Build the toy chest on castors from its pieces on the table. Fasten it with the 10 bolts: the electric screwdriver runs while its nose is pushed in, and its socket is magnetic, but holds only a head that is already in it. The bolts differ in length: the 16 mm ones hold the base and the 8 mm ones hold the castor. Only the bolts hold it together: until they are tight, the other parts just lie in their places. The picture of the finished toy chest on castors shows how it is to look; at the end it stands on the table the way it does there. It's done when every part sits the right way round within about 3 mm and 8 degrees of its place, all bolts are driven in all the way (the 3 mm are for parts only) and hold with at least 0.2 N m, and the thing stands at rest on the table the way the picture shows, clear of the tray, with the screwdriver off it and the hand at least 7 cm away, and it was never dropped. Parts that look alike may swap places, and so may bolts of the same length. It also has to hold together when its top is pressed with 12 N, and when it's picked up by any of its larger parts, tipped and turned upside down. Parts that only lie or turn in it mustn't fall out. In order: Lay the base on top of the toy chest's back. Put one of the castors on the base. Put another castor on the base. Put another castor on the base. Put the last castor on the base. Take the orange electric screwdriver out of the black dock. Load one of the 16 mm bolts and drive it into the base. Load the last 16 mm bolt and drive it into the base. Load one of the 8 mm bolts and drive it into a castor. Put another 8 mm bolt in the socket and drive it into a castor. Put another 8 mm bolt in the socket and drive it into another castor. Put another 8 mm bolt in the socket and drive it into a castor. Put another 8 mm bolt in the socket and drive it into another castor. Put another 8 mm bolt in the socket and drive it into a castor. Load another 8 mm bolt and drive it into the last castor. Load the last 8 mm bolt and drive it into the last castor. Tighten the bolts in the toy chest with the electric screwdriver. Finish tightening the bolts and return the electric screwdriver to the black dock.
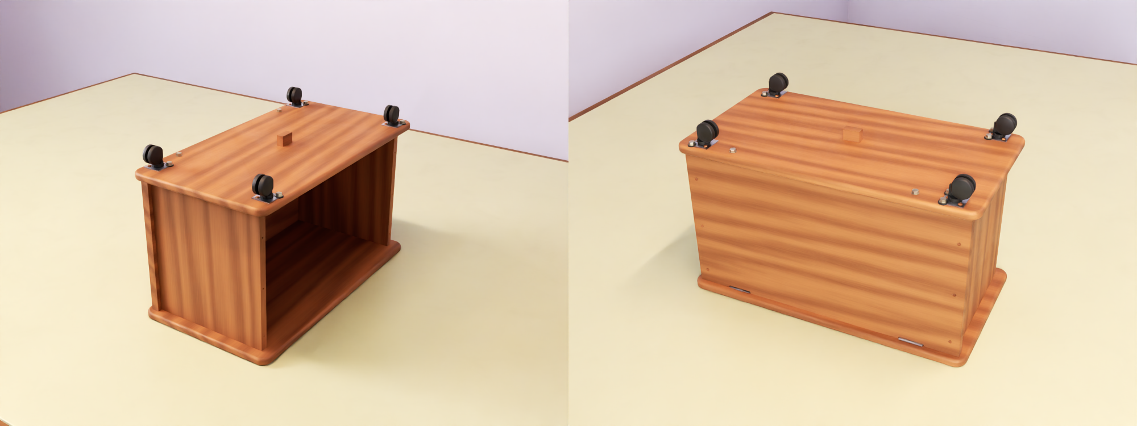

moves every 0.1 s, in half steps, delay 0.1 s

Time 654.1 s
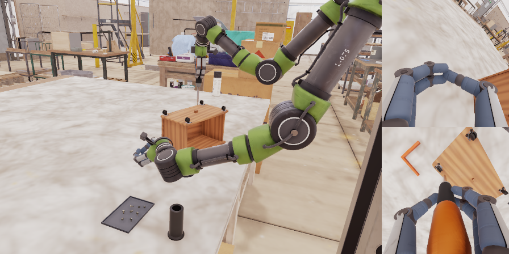C522 R514563585497600498519498402019t500481644i512519646m488515646e585547531 L460614471433541562542452577000t500505629i512496630m488496631e565560405

hold
hold
hold
hold
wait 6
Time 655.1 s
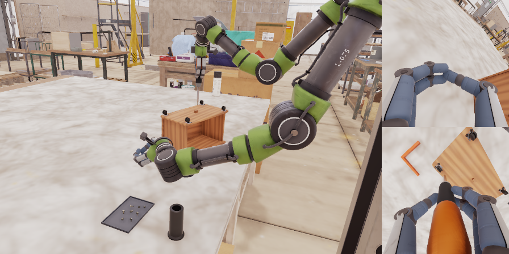C522 R514563585497600498519498402019t500481644i512519646m488515646e585547531 L460614471433541562542452577000t500505629i512496630m488496631e565560405

hold
hold
R502492498
R502490498
R502490498
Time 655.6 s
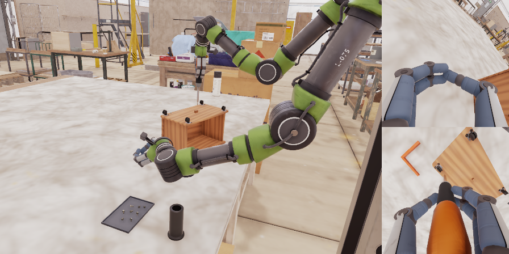C522 R514563585497600498519498402019t500481644i512519646m488515646e585547531 L460614471433541562542452577000t500505629i512496630m488496631e565560405

hold
hold
hold
hold
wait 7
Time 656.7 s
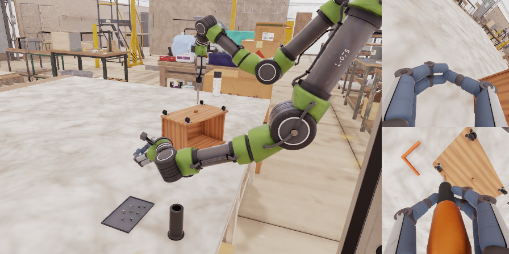C522 R514562585497600498519498402019t500481644i512519646m488515646e585546531 L460614471433541562542452577000t500505629i512496630m488496631e565560405

hold
hold
hold
hold
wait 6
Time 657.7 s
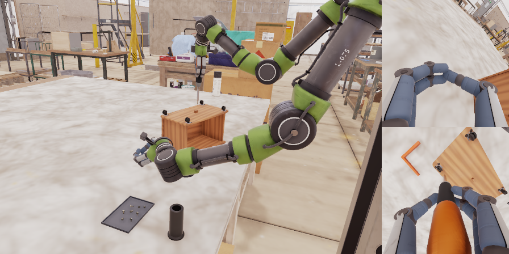C522 R514562585497600498519498402019t500481644i512519646m488515646e585546531 L460614471433541562542452577000t500505629i512496630m488496631e565560405

Ri500484493
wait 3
R502498498
hold
R502500498
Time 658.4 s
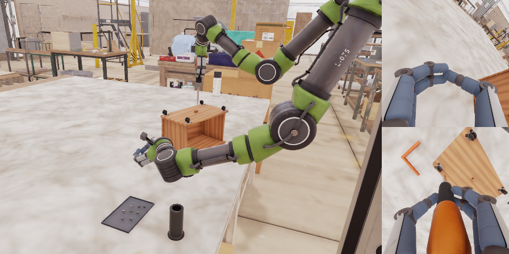C522 R514562585497600498519498402019t500481644i512519646m488515646e585546531 L460614471433541562542452577000t500505629i512496630m488496631e565560405

hold
hold
hold
hold
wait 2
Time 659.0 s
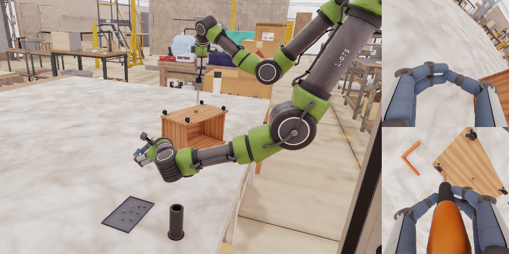C522 R514563585497600498519498402019t500481644i512519646m488515646e585547531 L460614471433541562542452577000t500505629i512496630m488496631e565560405

hold
hold
hold
hold
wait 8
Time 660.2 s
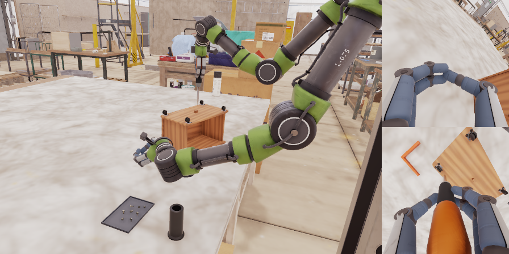C522 R514563585497600498519498402019t500481644i512519646m488515646e585547531 L460614471433541562542452577000t500505629i512496630m488496631e565560405

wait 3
R502492498
R502488498
hold
hold
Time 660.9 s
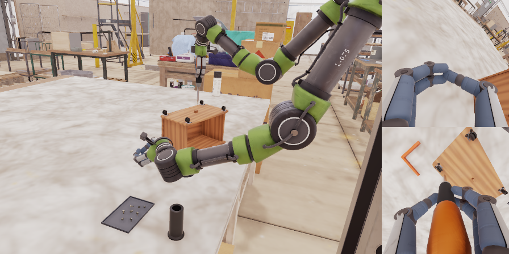C522 R514562585497600498519498402019t500481644i512519646m488515646e585546531 L460614471433541562542452577000t500505629i512496630m488496631e565560405

hold
hold
hold
hold
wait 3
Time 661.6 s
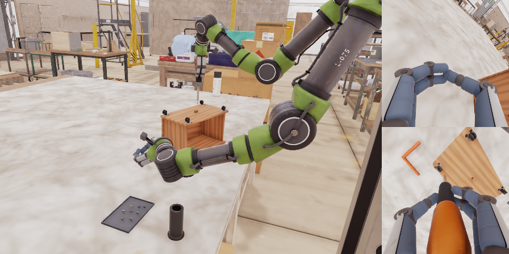C522 R514562585497600498519498402019t500481644i512519646m488515646e585546531 L460614471433541562542452577000t500505629i512496630m488496631e565560405

hold
hold
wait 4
Rm500485494
hold
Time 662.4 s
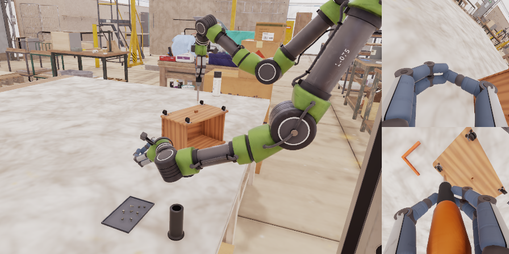C522 R514562585497600498519498402019t500481644i512519646m488515646e585546531 L460614471433541562542452577000t500505629i512496630m488496631e565560405

hold
hold
hold
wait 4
R502498498
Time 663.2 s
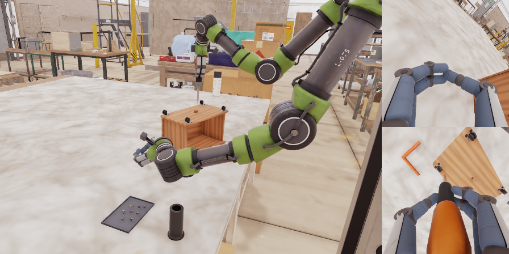C522 R514562585497600498519498402019t500481644i512519646m488515646e585546531 L460614471433541562542452577000t500505629i512496630m488496631e565560405

R502500498
R503502496
R503502496
hold
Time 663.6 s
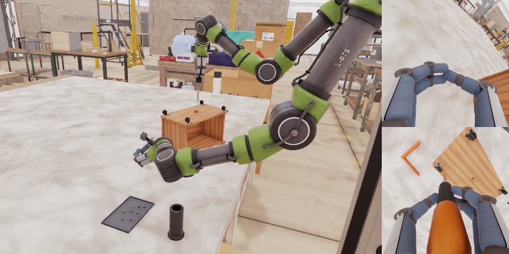C522 R514562585497600498519498402019t500481644i512519646m488515646e585546531 L460614471433541562542452577000t500505629i512496630m488496631e565560405

R502498498
hold
hold
hold
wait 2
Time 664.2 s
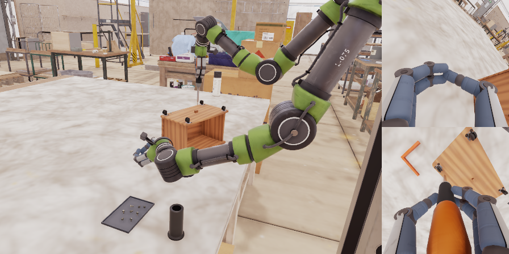C522 R514563585497600498519498402019t500481644i512519646m488515646e585547530 L460614471433541562542452577000t500505629i512496630m488496631e565560405

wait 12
R502494498
R504490499
R504488499
hold
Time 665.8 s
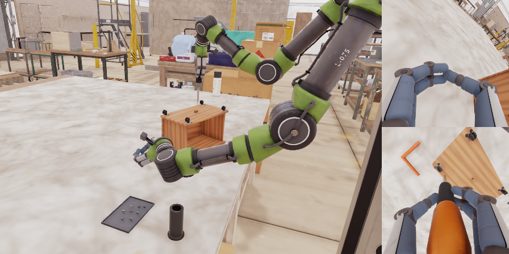C522 R514562585497600498519498402018t500481644i512519646m488515646e585547531 L460614471433541562542452577000t500505629i512496630m488496631e565560405

R502494498
hold
hold
hold
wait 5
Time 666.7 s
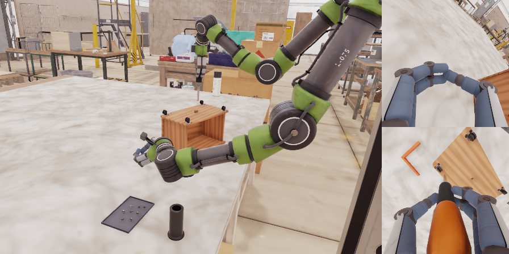C522 R514562585497600498519498402018t500481644i512519646m488515646e585546531 L460614471433541562542452577000t500505629i512496630m488496631e565560405

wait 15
R502498498
R502500498
R500502498
hold
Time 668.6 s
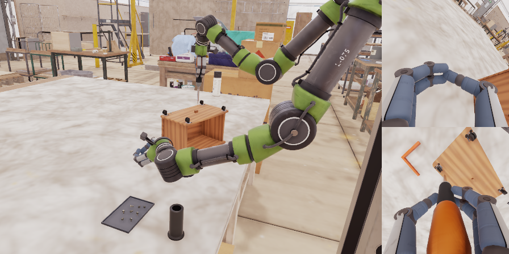C522 R514562585497600498519498402018t500481644i512519646m488515646e585547531 L460614471433541562542452577000t500505629i512496630m488496631e565560405

hold
hold
hold
hold
hold
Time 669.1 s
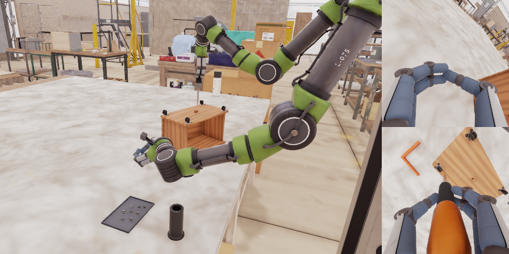C522 R514563585497600498519498402018t500481644i512519646m488515646e585547531 L460614471433541562542452577000t500505629i512496630m488496631e565560405

Ri500485494
hold
Rt500518493
hold
hold
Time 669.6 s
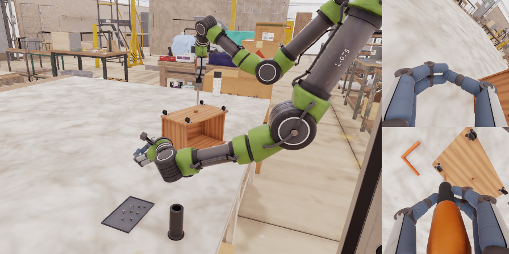C522 R514563585497600498519498402019t500481644i512519646m488515646e585547531 L460614471433541562542452577000t500505629i512496630m488496631e565560405

R502498498
hold
hold
hold
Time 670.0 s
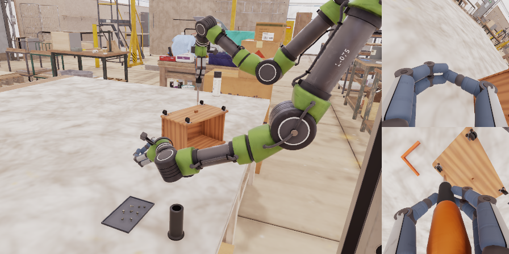C522 R514563585497600498519498402019t500481644i512519646m488515646e585547530 L460614471433541562542452577000t500505629i512496630m488496631e565560405

hold
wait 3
R502494498
R502490498
R500488498
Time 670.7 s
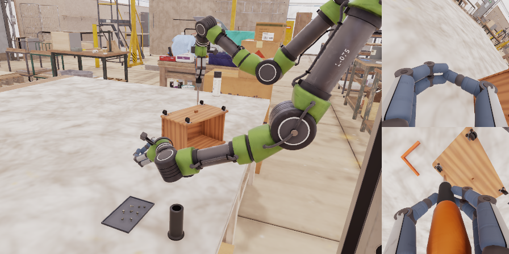C522 R514563585497600498519498402019t500481644i512519646m488515646e585547530 L460614471433541562542452577000t500505629i512496630m488496631e565560405

hold
hold
hold
hold
hold
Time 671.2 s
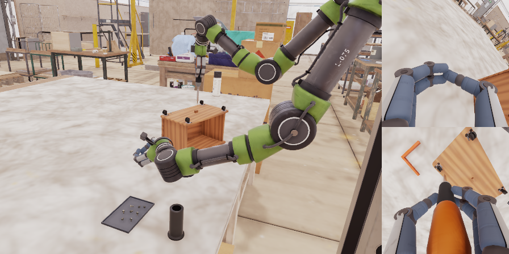C522 R513562585497600498519498402019t500481644i512519646m488515646e585546531 L460614471433541562542452577000t500505629i512496630m488496631e565560405

hold
hold
hold
hold
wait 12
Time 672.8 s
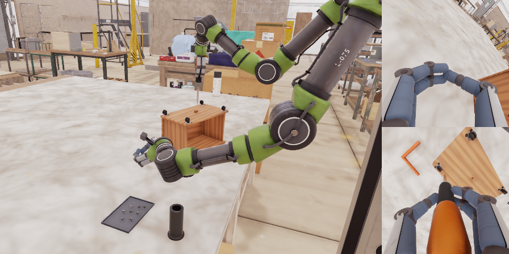C522 R513562585497600498519498402019t500481644i512519646m488515646e585546531 L460614471433541562542452577000t500505629i512496630m488496631e565560405

hold
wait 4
R504498499
hold
R504500499
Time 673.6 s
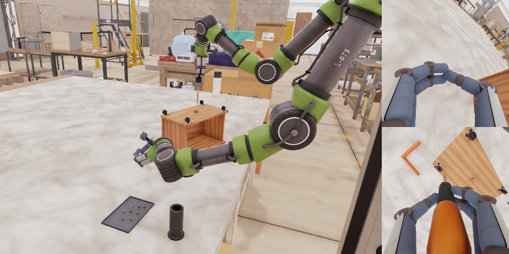C522 R513562585497600498519498402019t500481644i512519646m488515646e585546531 L460614471433541562542452577000t500505629i512496630m488496631e565560405

hold
hold
hold
hold
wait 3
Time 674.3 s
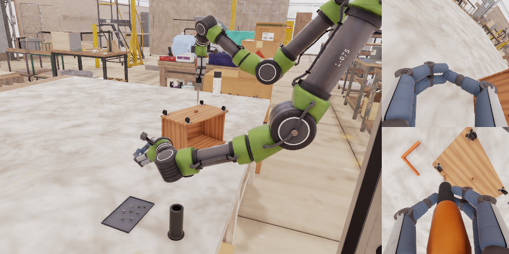C522 R514563585497600498519498402019t500481644i512519646m488515646e585547531 L460614471433541562542452577000t500505629i512496630m488496631e565560405

hold
hold
hold
hold
R502498498
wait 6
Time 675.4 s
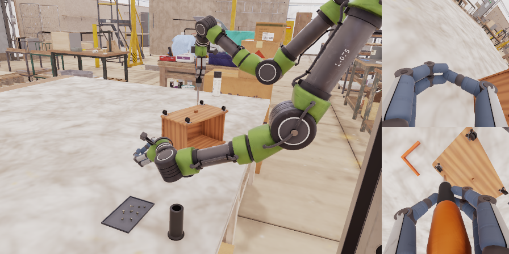C522 R514563585497600498519498402019t500481644i512519646m488515646e585547531 L460614471433541562542452577000t500505629i512496630m488496631e565560405

hold
R502492498
R502488498
hold
hold
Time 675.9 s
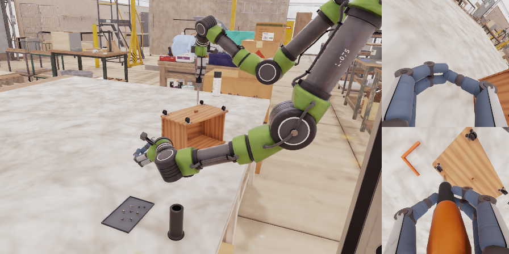C522 R514562585497600498519498402019t500481644i512519646m488515646e585547531 L460614471433541562542452577000t500505629i512496630m488496631e565560405

R504494499
hold
hold
R502496498
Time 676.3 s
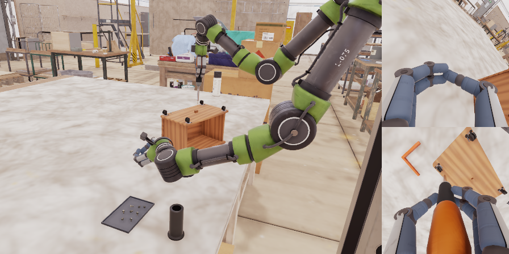C522 R514562585497600498519498402019t500481644i512519646m488515646e585546531 L460614471433541562542452577000t500505629i512496630m488496631e565560405

hold
hold
hold
hold
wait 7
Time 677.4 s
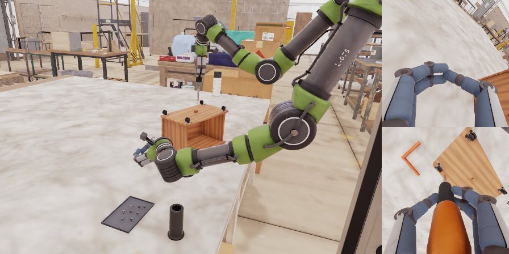C522 R514562585497600498519498402019t500481644i512519646m488515646e585546531 L460614471433541562542452577000t500505629i512496630m488496631e565560405

hold
hold
hold
hold
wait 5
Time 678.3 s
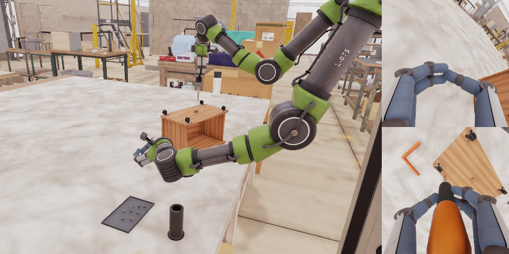C522 R514562585497600498519498402019t500481644i512519646m488515646e585546531 L460614471433541562542452577000t500505629i512496630m488496631e565560405

R500498498
R500500498
R501502496
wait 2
R502498498
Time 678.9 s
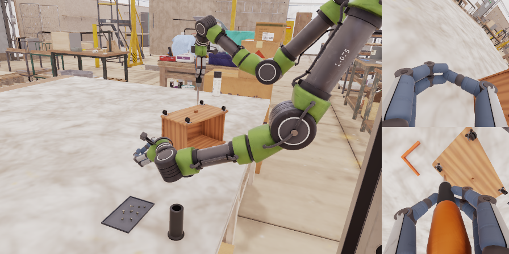C522 R514563585497600498519498402019t500481644i512519646m488515646e585547530 L460614471433541562542452577000t500505629i512496630m488496631e565560405

hold
hold
hold
hold
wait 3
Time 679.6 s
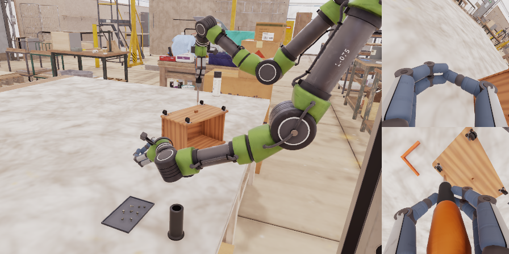C522 R514563585497600498519498402019t500481644i512519646m488515646e585547530 L460614471433541562542452577000t500505629i512496630m488496631e565560405

hold
hold
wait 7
R502494498
R503490496
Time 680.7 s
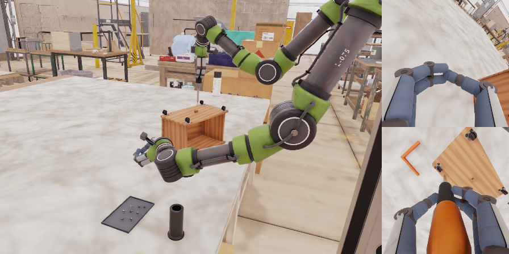C522 R514563585497600498519498402019t500481644i512519646m488515646e585547530 L460614471433541562542452577000t500505629i512496630m488496631e565560405

R503488496
hold
hold
hold
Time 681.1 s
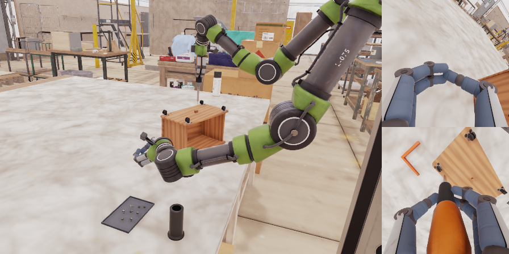C522 R514562585497600498519498402019t500481644i512519646m488515646e585546531 L460614471433541562542452577000t500505629i512496630m488496631e565560405

hold
hold
hold
hold
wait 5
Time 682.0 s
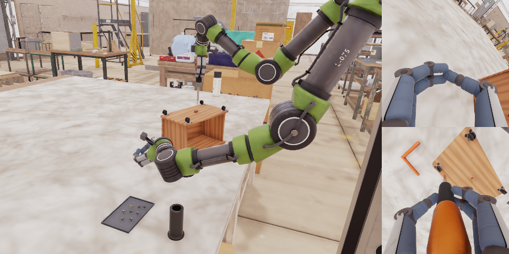C522 R514562585497600498519498402019t500481644i512519646m488515646e585546531 L460614471433541562542452577000t500505629i512496630m488496631e565560405

hold
hold
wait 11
R502500500
hold
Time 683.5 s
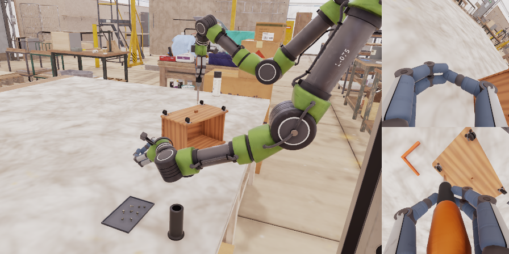C522 R514562585497600498519498402019t500481644i512519646m488515646e585546531 L460614471433541562542452577000t500505629i512496630m488496631e565560405

R504502501
hold
hold
hold
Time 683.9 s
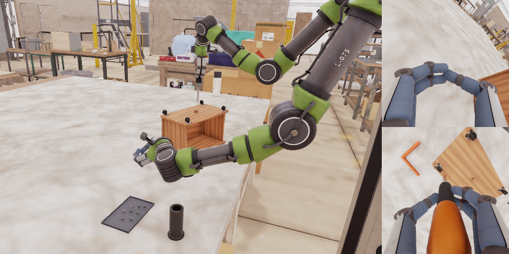C522 R514563585497600498519498402019t500481644i512519646m488515646e585547531 L460614471433541562542452577000t500505629i512496630m488496631e565560405

hold
hold
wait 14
R502492498
R502488498
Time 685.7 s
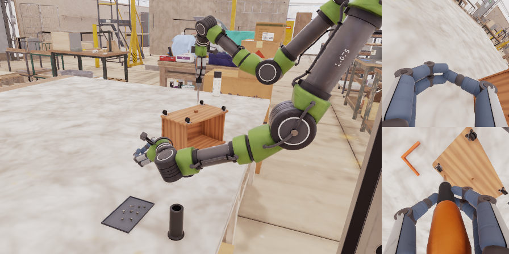C522 R514563585497600498519498402019t500481644i512519646m488515646e585547531 L460614471433541562542452577000t500505629i512496630m488496631e565560405

hold
hold
hold
hold
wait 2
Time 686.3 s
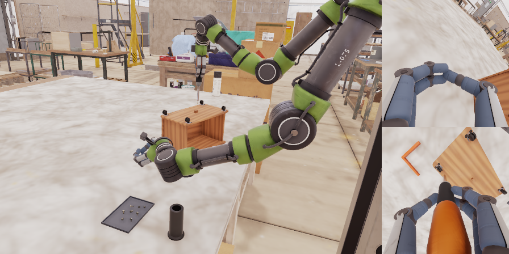C522 R514562585497600498519498402019t500481644i512519646m488515646e585546531 L460614471433541562542452577000t500505629i512496630m488496631e565560405

hold
hold
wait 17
R502498498
R500502498
